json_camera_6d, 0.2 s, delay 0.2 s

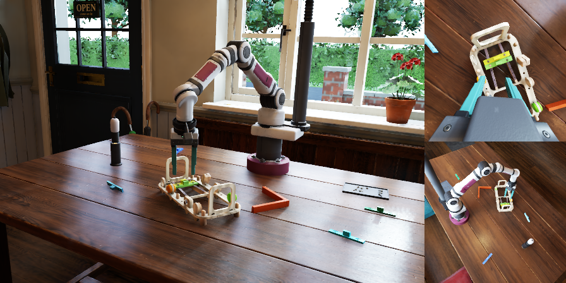R -89 91 1160, -5 89 45, 100 0 10, 46. Camera 471, 3 -97 -24
{"arm": {"position": [-0.089, 0.091, 1.160], "rotation": [-0.088, -0.448, 0.890, 0.995, 0.003, 0.100], "gripper": 0.046}}

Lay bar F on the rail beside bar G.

{"arm": {"position": [-0.031, 0.085, 1.110], "rotation": [-0.379, -0.411, 0.829, 0.923, -0.103, 0.371], "gripper": 0.046}}
